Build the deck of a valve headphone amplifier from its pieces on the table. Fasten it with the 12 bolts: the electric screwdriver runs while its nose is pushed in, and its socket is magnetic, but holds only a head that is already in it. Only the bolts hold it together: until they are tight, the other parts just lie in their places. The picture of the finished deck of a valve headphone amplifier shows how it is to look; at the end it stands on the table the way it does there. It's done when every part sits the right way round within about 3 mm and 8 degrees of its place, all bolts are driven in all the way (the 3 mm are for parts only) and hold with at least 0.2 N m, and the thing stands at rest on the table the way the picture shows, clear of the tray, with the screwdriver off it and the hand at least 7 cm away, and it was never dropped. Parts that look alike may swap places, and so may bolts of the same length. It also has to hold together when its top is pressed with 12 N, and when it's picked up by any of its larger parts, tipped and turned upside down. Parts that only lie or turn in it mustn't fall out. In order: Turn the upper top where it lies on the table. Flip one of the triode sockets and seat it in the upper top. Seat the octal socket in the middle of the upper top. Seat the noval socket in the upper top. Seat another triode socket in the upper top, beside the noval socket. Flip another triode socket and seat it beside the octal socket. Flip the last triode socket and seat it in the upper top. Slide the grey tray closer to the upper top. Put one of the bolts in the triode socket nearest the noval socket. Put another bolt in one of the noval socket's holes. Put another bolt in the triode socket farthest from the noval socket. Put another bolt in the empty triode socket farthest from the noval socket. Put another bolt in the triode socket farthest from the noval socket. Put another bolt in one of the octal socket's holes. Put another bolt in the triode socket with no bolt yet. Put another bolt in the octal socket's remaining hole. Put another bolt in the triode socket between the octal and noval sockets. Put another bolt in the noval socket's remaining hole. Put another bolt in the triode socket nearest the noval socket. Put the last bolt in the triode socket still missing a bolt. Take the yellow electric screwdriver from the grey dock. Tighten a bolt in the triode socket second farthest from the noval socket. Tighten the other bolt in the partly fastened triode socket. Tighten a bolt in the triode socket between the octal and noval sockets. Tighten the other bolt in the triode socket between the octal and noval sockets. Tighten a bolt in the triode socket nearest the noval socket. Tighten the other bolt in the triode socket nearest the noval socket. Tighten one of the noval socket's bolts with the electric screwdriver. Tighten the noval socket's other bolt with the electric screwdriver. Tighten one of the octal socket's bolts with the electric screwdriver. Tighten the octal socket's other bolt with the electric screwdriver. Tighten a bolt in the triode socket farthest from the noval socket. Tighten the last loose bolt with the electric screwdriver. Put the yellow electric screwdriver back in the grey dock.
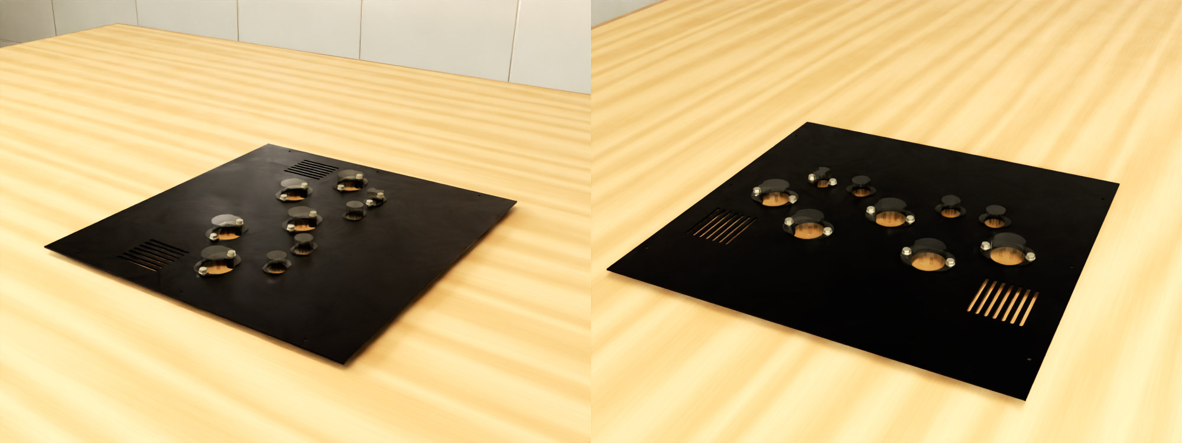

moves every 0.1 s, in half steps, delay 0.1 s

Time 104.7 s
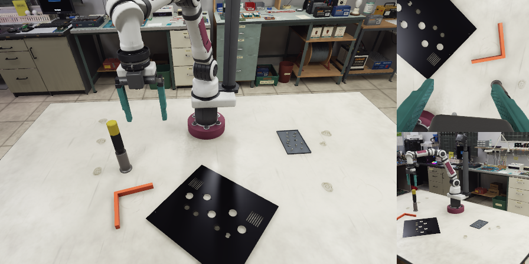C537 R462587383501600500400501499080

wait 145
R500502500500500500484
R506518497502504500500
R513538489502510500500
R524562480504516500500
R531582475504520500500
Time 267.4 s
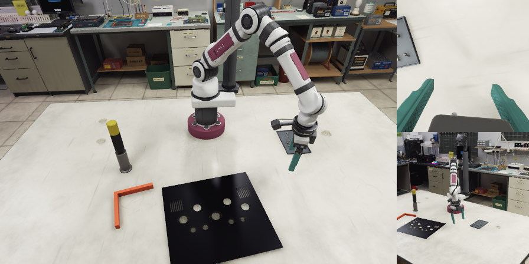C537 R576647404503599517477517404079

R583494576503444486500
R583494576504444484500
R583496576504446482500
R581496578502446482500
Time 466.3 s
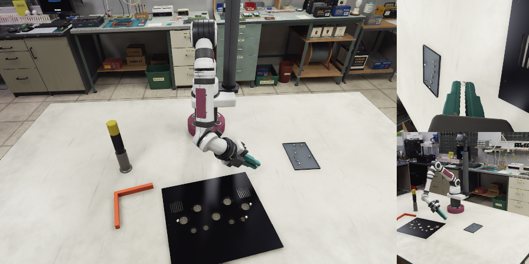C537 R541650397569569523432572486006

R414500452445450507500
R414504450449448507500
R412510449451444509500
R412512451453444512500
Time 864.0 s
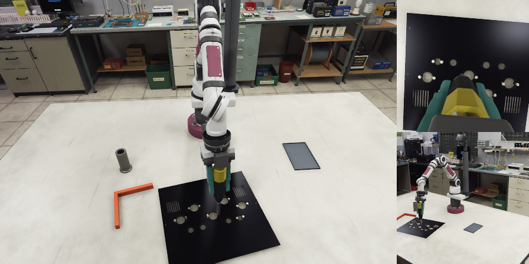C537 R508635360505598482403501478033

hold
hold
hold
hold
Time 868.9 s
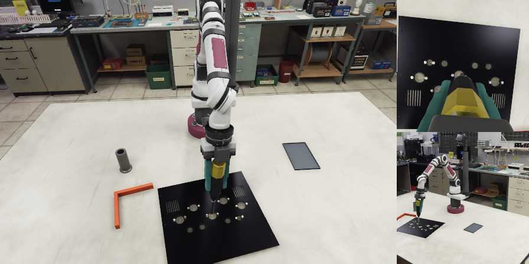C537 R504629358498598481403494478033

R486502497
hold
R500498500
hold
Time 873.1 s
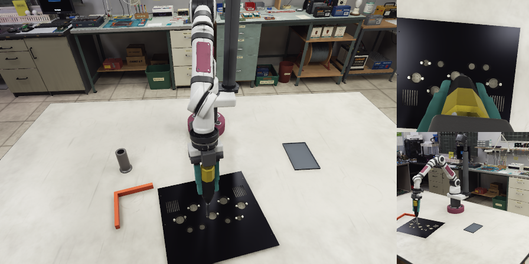C537 R500630357504598482402500478033

R495508512
R498504504
R502500500
hold
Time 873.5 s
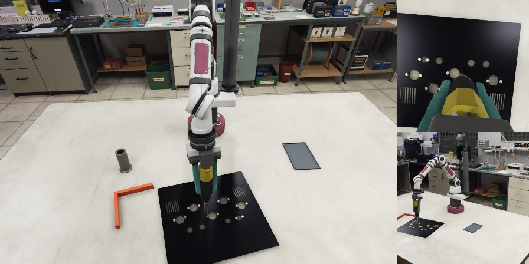C537 R499632359504598482402500478033

R500500500
R500502500
R500502500
R502502500
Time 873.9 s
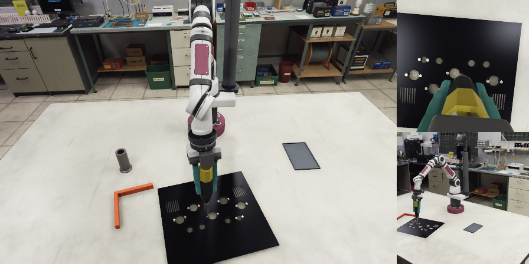C537 R499632359504598482402500478033

R500500502
R500500502
R498500502
hold
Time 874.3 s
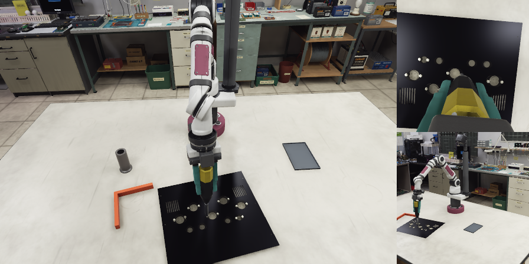C537 R499633359504598482402500478033

hold
R500500498
hold
R500498498
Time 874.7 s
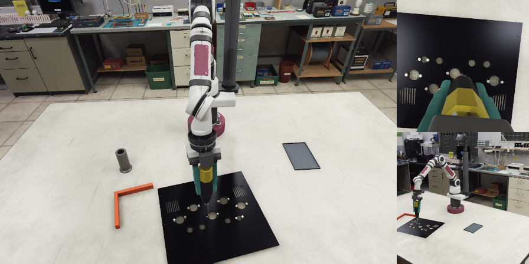C537 R499633359504598482402500478033

R500498498
R502498496
hold
hold
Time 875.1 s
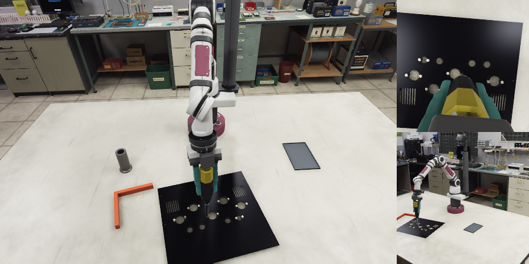C537 R500633358504598483402500478033

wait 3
R498500498
R500502498
R500506498
R500508498
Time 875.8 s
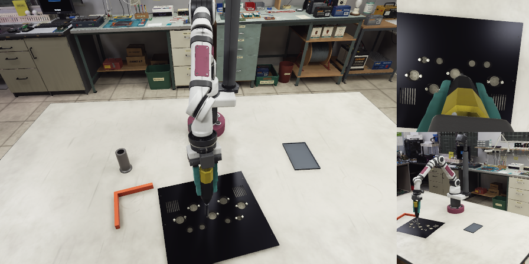C537 R499633358504598483402500478033

R500510500
hold
hold
R500506500
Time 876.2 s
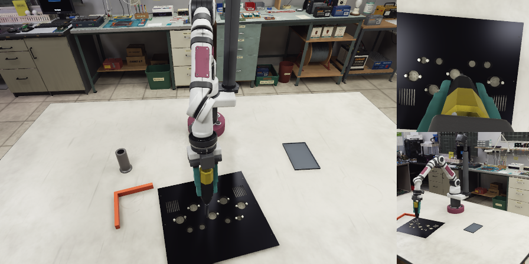C537 R500634358504598482402500478033

hold
hold
hold
R500506500
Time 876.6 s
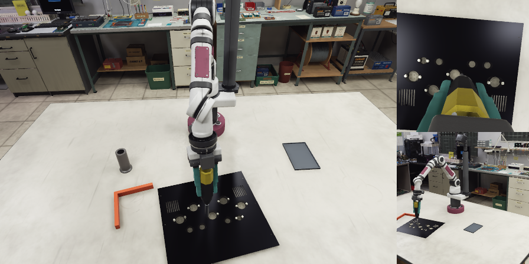C537 R500634358504598482402500478033

hold
hold
R500506500500500500500
hold
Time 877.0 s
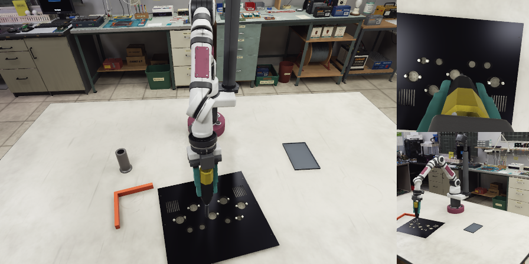C537 R500634358504598482402500478033

R500506500
hold
hold
R502506500
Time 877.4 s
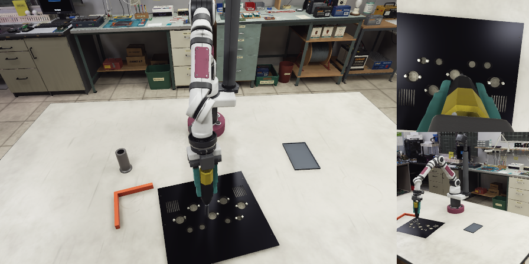C537 R500634358504598482402500478033

hold
hold
R500506500
hold
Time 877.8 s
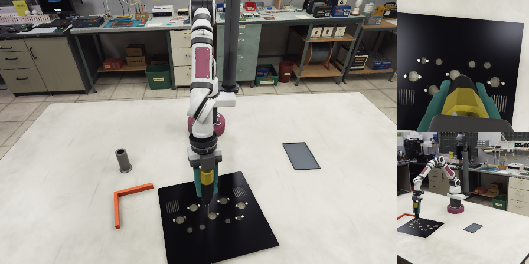C537 R500634358504598482402500478033

R500508500
hold
hold
hold
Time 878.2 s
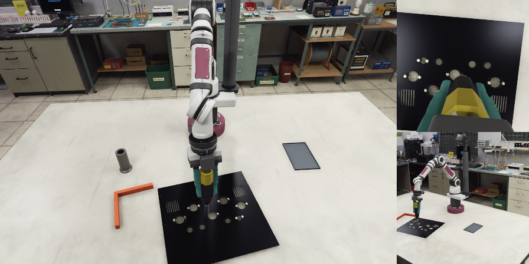C537 R500635358504598482402500478033

hold
R500506500
hold
hold
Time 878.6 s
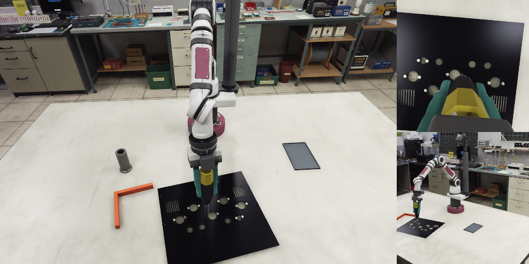C537 R500635358504598482402500478033

hold
hold
hold
hold
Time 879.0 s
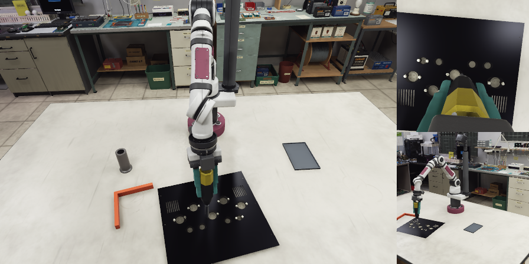C537 R500635358504598482402500478033

hold
hold
hold
hold
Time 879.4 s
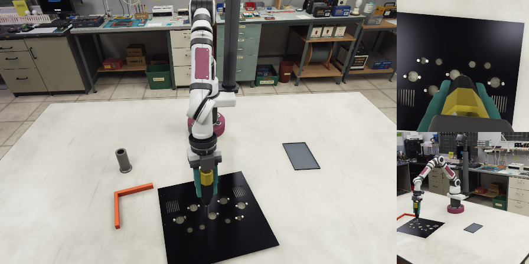C537 R500635358504598482402500478033

hold
hold
hold
hold
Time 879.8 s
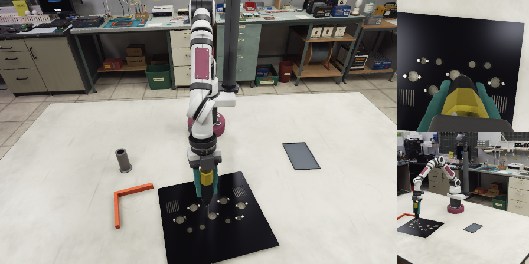C537 R500635358504598482402500478033

hold
R500502500
R500498502
R498496502500500498500
R496498500501500494500
R492500497503500492500
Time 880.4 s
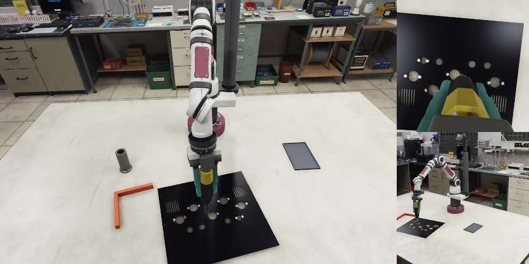C537 R499634358505598482402501478033

R488500497503500488500
R484500498504502484500
R484500496504502484500
R484500496503500486500
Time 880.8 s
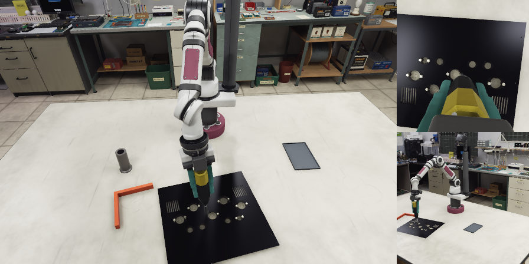C537 R497634358513598484403509478033

R484500496503500486500
R484500496503500486500
R484500496503500486500
R482500496503500486500
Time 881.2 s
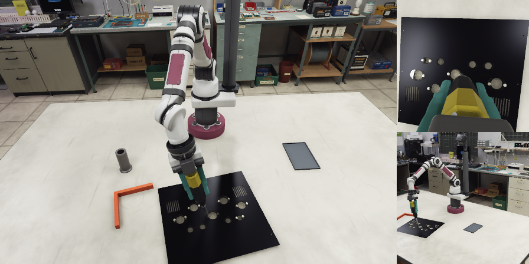C537 R494634357524596487405520478033

R482500496503502486500
R482500494503502486500
R482500494501500486500
R484502494501500486500
